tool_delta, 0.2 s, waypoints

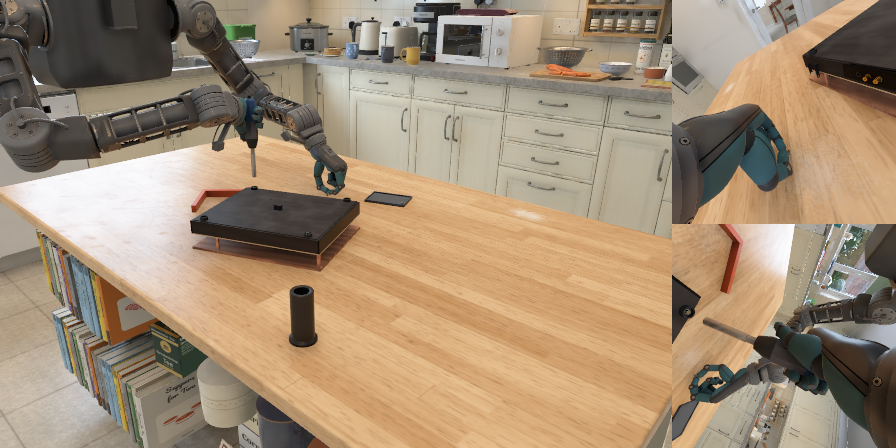R -162 292 1353, 83 32 46, -49 3 87, 0, tips 65 96 78, 21 32 75, 5 29 62, -11 31 64. L -23 505 1433, -5 99 -10, -85 1 53, 0, tips 18 -40 105, 19 -54 107, 6 -44 64, -10 -42 57. Base. Camera 521, 0 38 92, 100 1 0

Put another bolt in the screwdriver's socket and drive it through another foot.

R500500500500500500500t499499502i500500495m500503496r500502496 L501501505499519500501t501498499i500502499m500500500r500500500 B500500500
